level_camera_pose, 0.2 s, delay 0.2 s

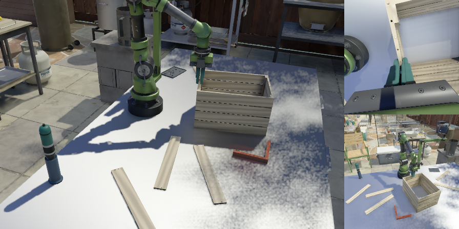R 140 566 1244, 0 100 0, 99 0 -15, 8. Camera 745, 2 51 86, 100 -3 0
R535642561500600500599500485008

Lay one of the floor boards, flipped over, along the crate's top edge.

R535642561500600500599500484044
